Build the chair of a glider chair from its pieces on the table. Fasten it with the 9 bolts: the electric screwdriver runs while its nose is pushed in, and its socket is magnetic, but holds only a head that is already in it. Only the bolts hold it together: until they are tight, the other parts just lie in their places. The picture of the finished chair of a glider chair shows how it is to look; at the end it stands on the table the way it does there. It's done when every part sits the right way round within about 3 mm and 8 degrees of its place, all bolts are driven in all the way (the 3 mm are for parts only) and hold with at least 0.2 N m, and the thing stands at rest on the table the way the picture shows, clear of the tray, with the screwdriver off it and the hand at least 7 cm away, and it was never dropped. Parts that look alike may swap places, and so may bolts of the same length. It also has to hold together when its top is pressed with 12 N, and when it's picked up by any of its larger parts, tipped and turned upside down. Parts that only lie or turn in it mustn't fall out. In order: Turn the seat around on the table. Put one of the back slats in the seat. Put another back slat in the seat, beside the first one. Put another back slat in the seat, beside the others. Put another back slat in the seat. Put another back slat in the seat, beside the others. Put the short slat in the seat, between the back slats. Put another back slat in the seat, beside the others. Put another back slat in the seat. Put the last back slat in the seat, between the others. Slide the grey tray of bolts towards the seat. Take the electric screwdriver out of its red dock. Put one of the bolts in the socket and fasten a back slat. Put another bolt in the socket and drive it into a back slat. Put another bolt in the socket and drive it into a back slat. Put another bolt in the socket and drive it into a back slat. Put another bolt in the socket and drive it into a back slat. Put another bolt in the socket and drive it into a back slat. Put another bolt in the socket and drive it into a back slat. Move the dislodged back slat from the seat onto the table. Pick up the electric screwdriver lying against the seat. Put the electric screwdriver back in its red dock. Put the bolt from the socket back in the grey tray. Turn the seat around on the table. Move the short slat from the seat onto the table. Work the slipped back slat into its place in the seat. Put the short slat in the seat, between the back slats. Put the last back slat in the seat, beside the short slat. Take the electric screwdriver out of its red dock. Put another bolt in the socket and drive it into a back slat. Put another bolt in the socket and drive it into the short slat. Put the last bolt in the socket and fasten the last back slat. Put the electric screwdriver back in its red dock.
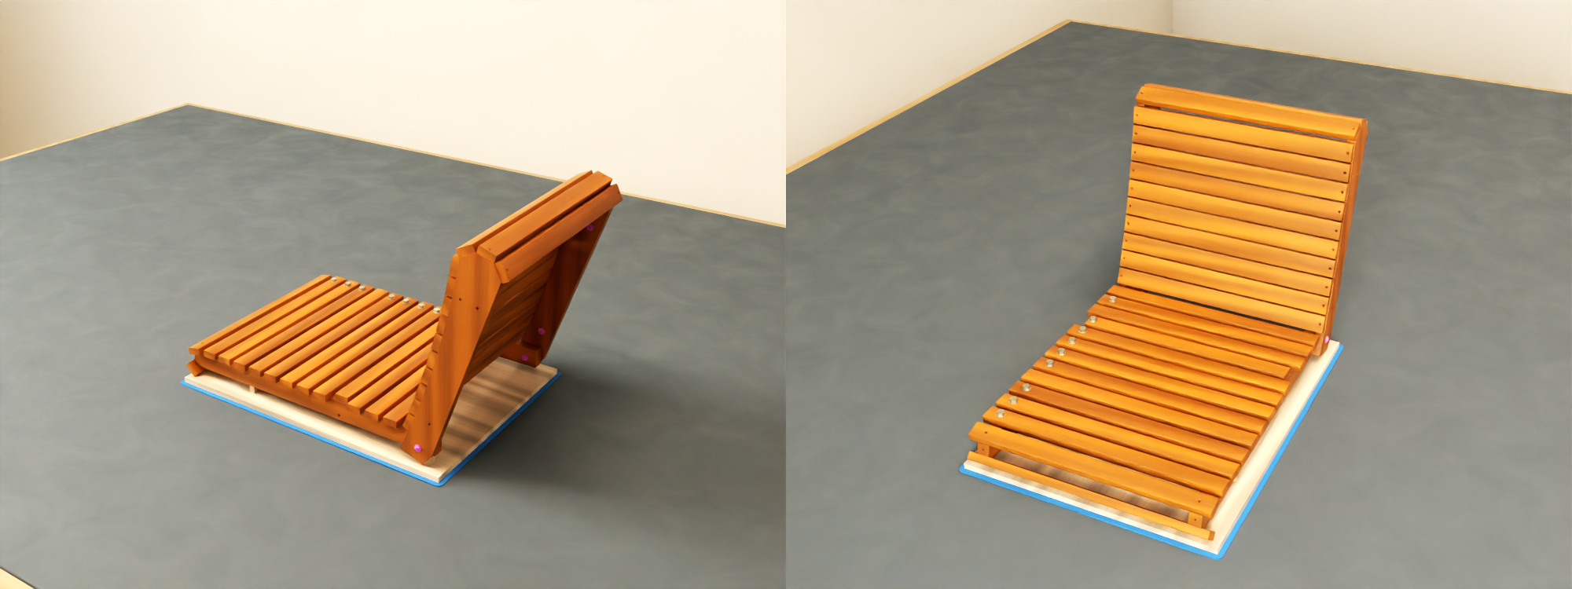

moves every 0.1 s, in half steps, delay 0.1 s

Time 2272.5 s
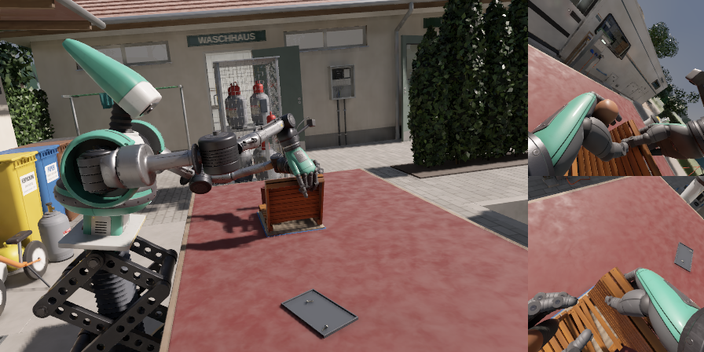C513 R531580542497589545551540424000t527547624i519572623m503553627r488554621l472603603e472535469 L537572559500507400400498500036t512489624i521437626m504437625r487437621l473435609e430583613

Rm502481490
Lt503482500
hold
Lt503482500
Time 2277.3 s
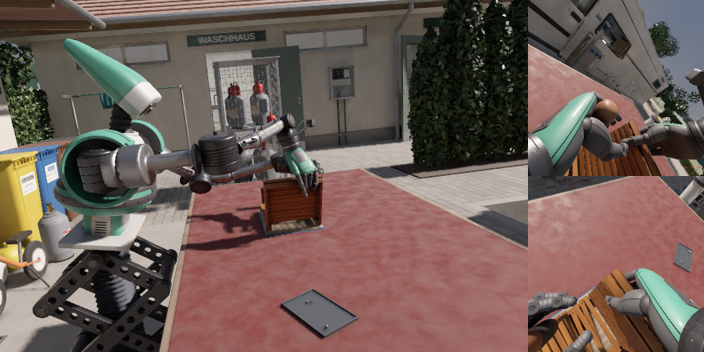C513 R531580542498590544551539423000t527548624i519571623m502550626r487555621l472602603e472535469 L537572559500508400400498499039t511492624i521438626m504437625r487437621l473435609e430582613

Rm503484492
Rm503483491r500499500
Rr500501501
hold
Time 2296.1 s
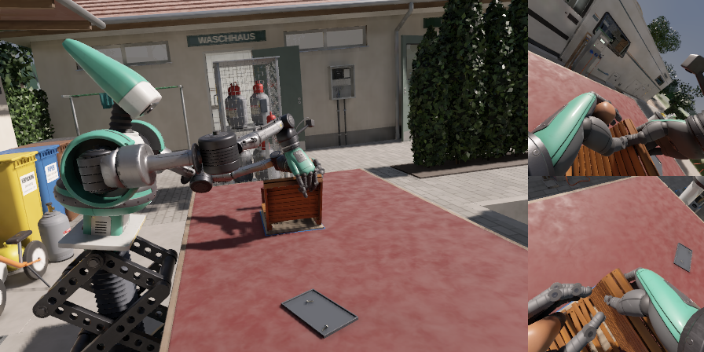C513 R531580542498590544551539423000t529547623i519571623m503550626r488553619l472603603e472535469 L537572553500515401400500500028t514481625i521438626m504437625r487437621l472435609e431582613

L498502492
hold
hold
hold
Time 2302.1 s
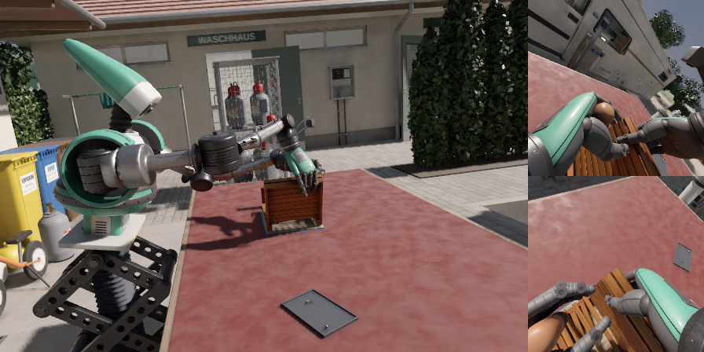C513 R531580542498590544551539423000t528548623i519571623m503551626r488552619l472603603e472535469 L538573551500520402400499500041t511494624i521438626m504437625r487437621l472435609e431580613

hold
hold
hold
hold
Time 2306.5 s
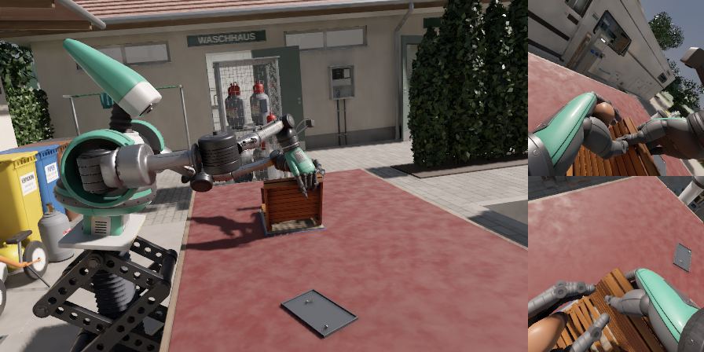C513 R531580542498590544551538423000t528548623i519571623m503551626r488552619l472603603e472535469 L538572551501519402400501499035t512488625i521438626m504437625r487437621l472435609e431581613

hold
hold
hold
hold
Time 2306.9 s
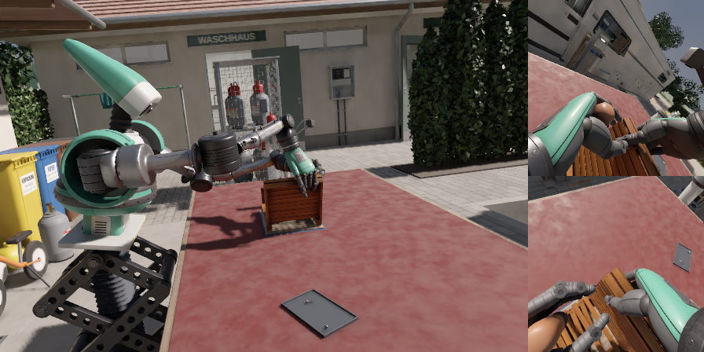C513 R531580542498590544551538423000t528548623i519571623m503551626r488552619l472603603e472535469 L538572551501519402400500499035t512488625i521438626m504437625r487437621l472435609e431581613

hold
hold
hold
hold
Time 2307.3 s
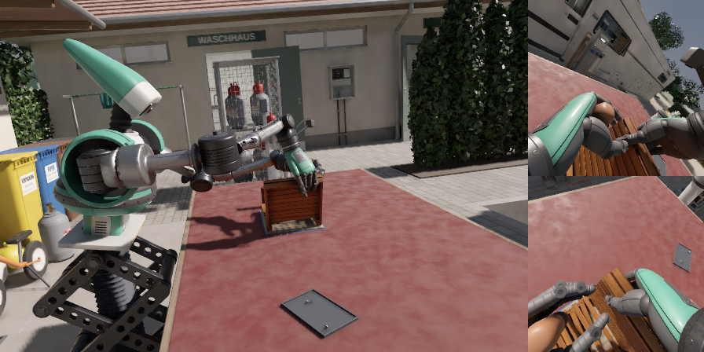C513 R531580542498590544551538423000t528548623i519571623m503551626r488552619l472603603e472535469 L538572551501519402400500499035t512487625i521438626m504437625r487437621l472435609e431581613

hold
hold
hold
hold
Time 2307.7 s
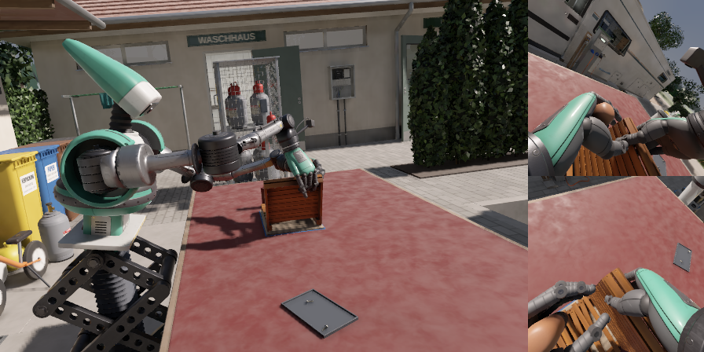C513 R531580542498590544551538423000t528548623i519571623m503551626r488552619l472603603e472535469 L538572551501519402400500499035t512488625i521438626m504437625r487437621l472435609e431581613

hold
hold
hold
Rt495540474
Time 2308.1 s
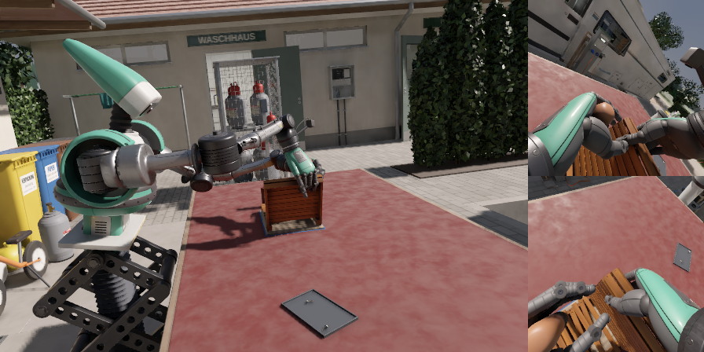C513 R531580542498590544551538423000t528548623i519571623m503551626r488552619l472603603e472535469 L538572551501519402400500499035t512487625i521438626m504437625r487437621l472435609e431581613

hold
hold
hold
hold
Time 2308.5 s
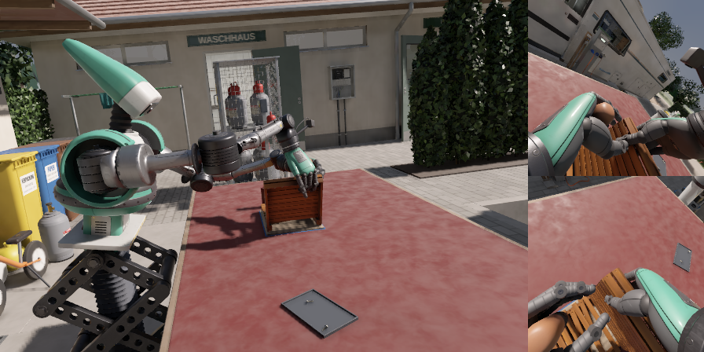C513 R531580542498590543551538423000t528548623i519571623m503551626r488552619l472603603e472535469 L538572551501519402400500499035t512487625i521438626m504437625r487437621l472435609e431581613

hold
hold
hold
hold
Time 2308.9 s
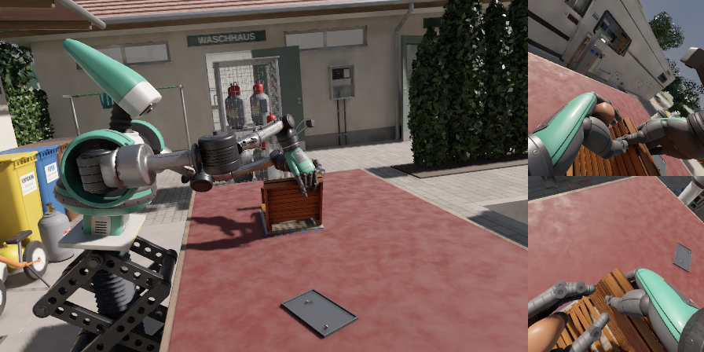C513 R531580542498590543551538423000t528548623i519571623m503551626r488552619l472603603e472535469 L538572551501519402400500499035t512487625i521438626m504437625r487437621l472435609e431581613

hold
L498506482
L497506479
L496506476503502502500
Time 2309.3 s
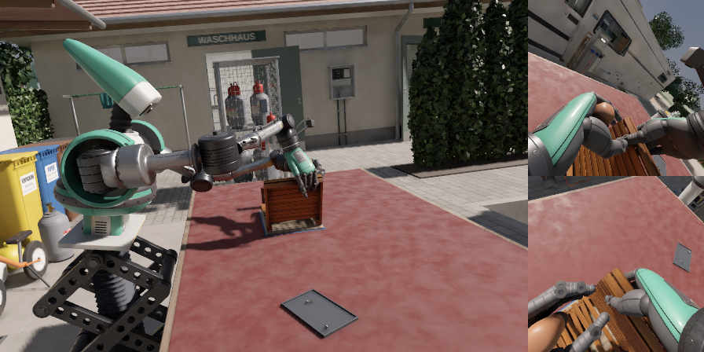C513 R531580542498590543551538423000t528548623i519571623m503551626r488552619l472603603e472535469 L538572551501519402400500499034t512486625i521438626m504437625r487437621l472435609e431581613

L497508472
L499508473503502502500
hold
hold
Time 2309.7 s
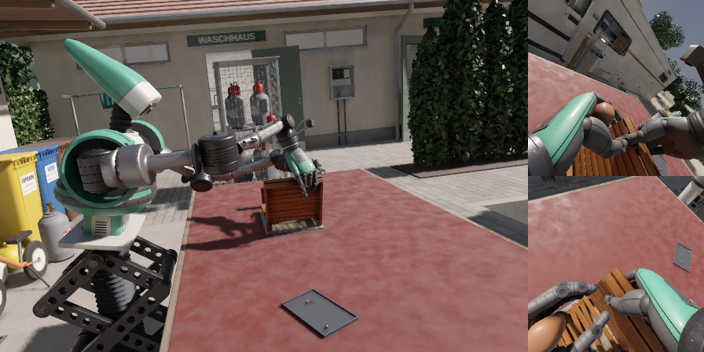C513 R531580542498590544551538423000t528548623i519572623m503551626r488552619l472603603e472535469 L538573550501520402400500499033t512486625i521438626m504437625r487437621l472435609e431581613

L496506476
hold
hold
hold
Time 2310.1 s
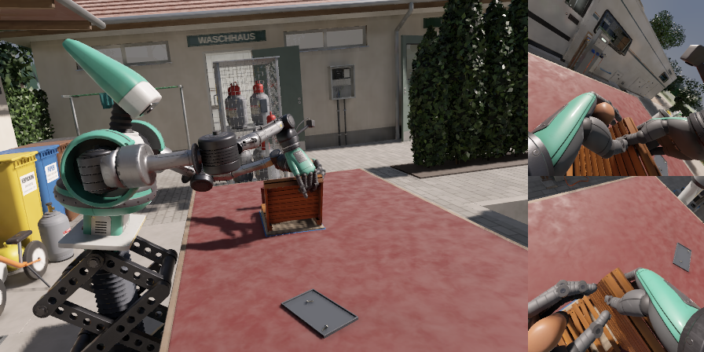C513 R531580541498590543550538423000t528548623i519572623m503551626r488552619l472603603e472535469 L538573550501521402400500499033t512486625i521438626m504437625r487437621l472435609e431581613

hold
hold
hold
hold
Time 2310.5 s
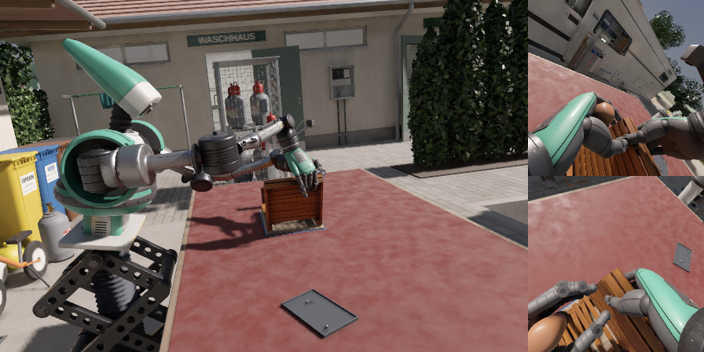C513 R531580541498590544550538423000t528548623i519572623m503551626r488552619l472603603e472535469 L538573550501521402400500499033t512485625i521438626m504437625r487437621l472435609e431581613

hold
hold
hold
hold
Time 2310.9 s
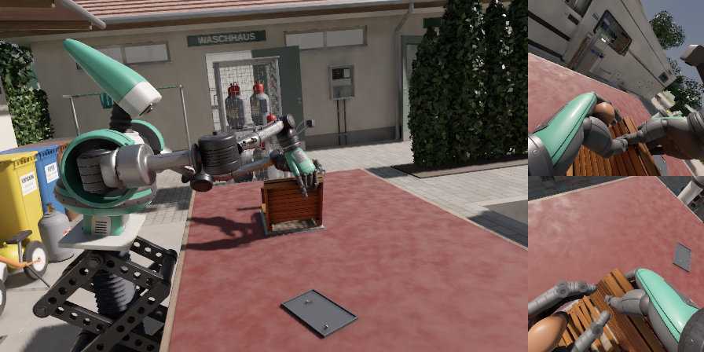C513 R531580541498590544550538423000t528548623i519572623m503552626r488552619l472603603e472535469 L538573550501520402400500499033t512485625i521438626m504437625r487437621l472435609e431581613

hold
hold
L496508476
L497508472503502502500
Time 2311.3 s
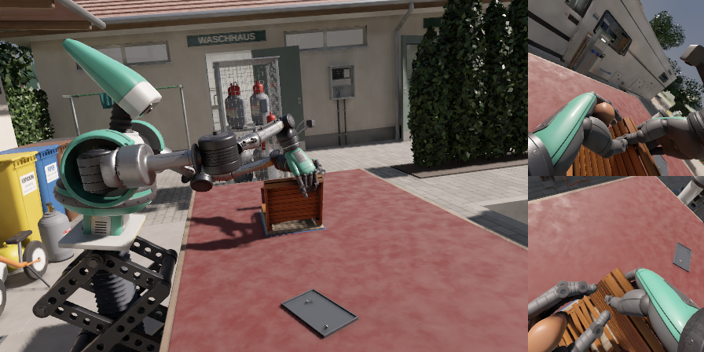C513 R531580541499590544550538423000t528548623i519572623m503552626r488552619l472603603e472535469 L538573550501520402400500499033t512485625i521438626m504437625r487437621l472435609e431581613

L496510469
L496508469503504502500
L497508472503504502500
hold
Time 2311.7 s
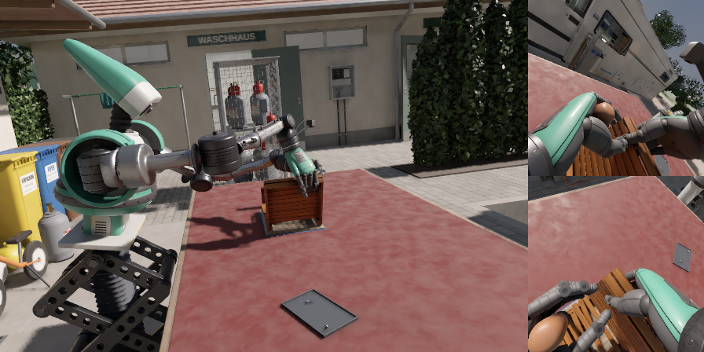C513 R531580541499590544550538422000t528548623i519572623m503552626r488552619l472603603e472535469 L538573549501522402400501499032t512485625i521438626m504437625r487437621l472435609e431581613

hold
hold
hold
hold
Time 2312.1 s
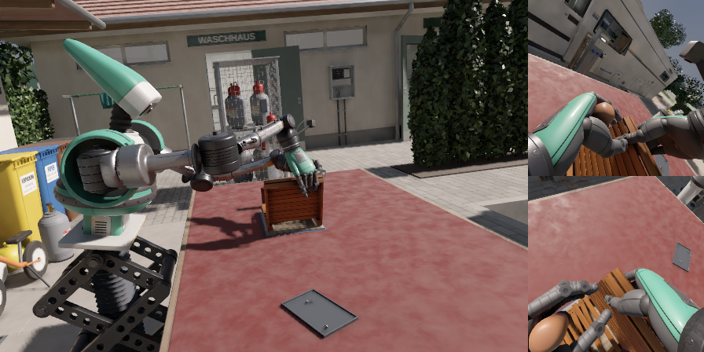C513 R531580541499590543550538422000t528548623i519572623m503552626r488552619l472603603e472535469 L538573549501522402400501499032t513485625i521438626m504437625r487437621l472435609e432580613

hold
hold
hold
hold
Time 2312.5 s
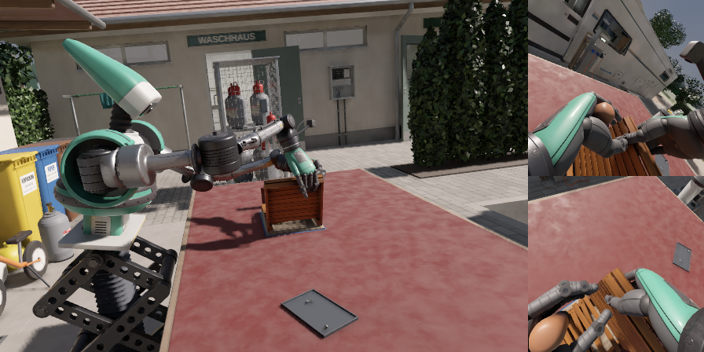C513 R531580541499590544550539423000t528548623i519573623m503552626r488552619l472603603e472535468 L538573549501522402400501499032t513484625i521438626m504437625r487437621l472435609e432580613

hold
hold
hold
hold
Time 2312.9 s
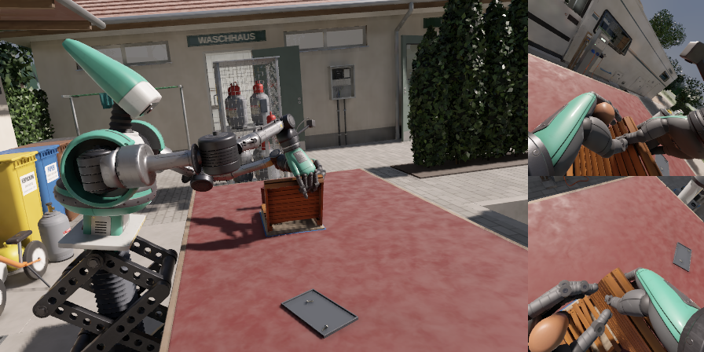C513 R531580541499590544550539423000t528548623i519573623m503552626r488552619l472603603e472535468 L538573549501522402400501499032t513484625i521438626m504437625r487437621l472435609e432580613

hold
hold
hold
hold
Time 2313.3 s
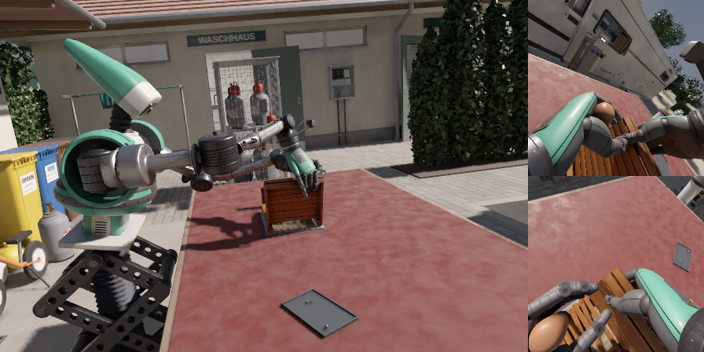C513 R531580541499590544550538422000t528548623i519573623m503552627r488552619l472603603e472535469 L538573549501522402400501499032t513484625i521438626m504437625r487437621l472435609e432580613

hold
Rt494538474m502483491
Rt494538475m502482491
hold
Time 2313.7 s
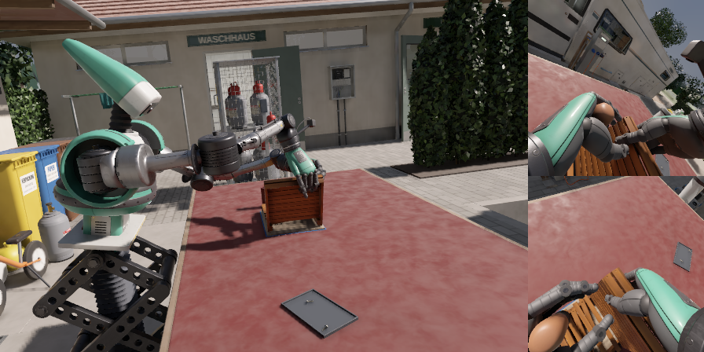C513 R531580541498589545550539423000t528549623i519573623m503552626r488552619l472603603e472535468 L538573548501523403400500499041t511494624i521438626m504437625r487437621l472435609e432580613

hold
hold
hold
hold
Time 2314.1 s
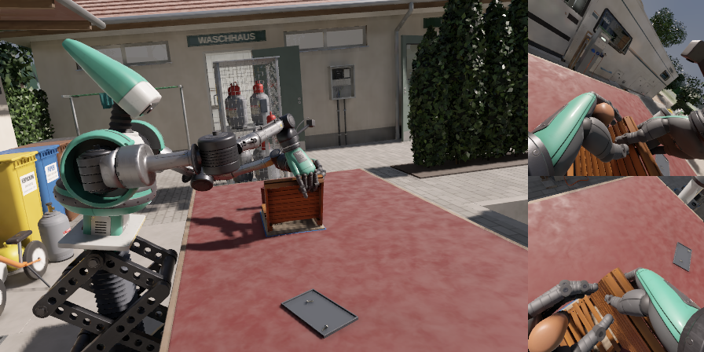C513 R531580541499590544550539423000t529549623i519573623m504553626r488552619l472603603e472535468 L538573548501523403400500499041t511493624i521438626m504437625r487437621l472435609e432580613

hold
hold
hold
hold
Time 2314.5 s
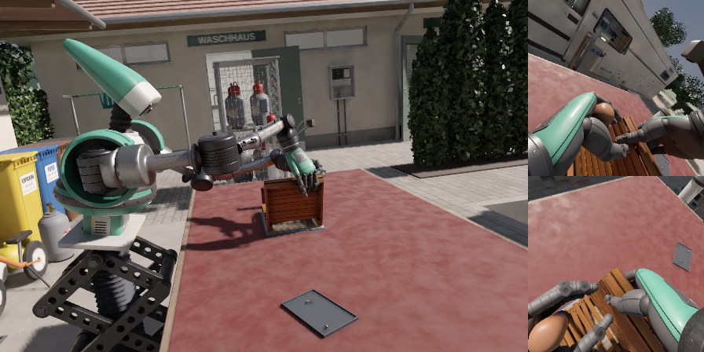C513 R531580541499590544550539423000t529549623i519573623m504553626r488552619l472603603e472535468 L538573548501523403400500499041t511493624i521438626m504437625r487437621l472435609e432580613

hold
hold
hold
hold
